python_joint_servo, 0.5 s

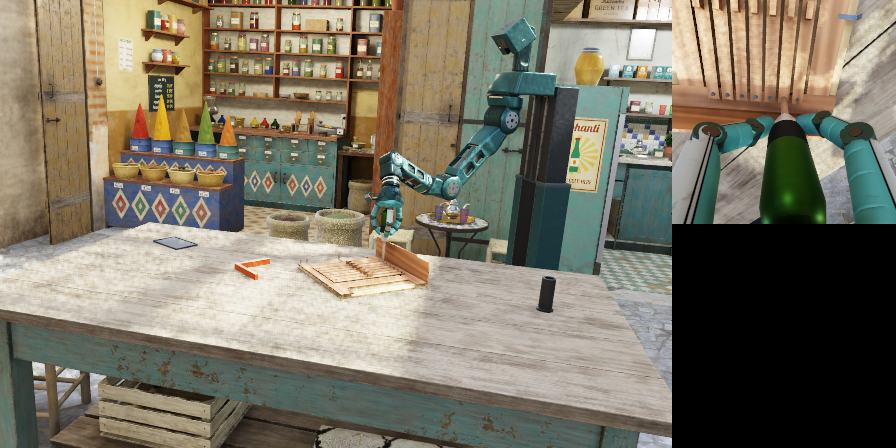R joints -18 38 81 34 -96 125, 557 212 129, 4 -1 -100, -13 -99 1, 24, tips 0 -19 151, 18 11 151, -18 10 151. Torso joints 641. Base. Camera 1077 2058 605, -18 -96 -23, -98 17 5
arm.servo_j([-0.307, 0.655, 1.412, 0.600, -1.679, 2.180])
arm.gripper.move(0.024)
arm.move_thumb(0.000, -0.019, 0.151)
arm.move_index(0.018, 0.011, 0.151)
arm.move_middle(-0.018, 0.010, 0.151)
torso.move(0.641)
base.move(0.000, 0.000, 0.000)

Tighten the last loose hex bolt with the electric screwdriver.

arm.servo_j([-0.307, 0.651, 1.400, 0.597, -1.670, 2.176])
arm.gripper.move(0.009)
arm.move_thumb(0.002, 0.003, 0.139)
arm.move_index(-0.018, -0.006, 0.126)
arm.move_middle(0.016, 0.003, 0.131)
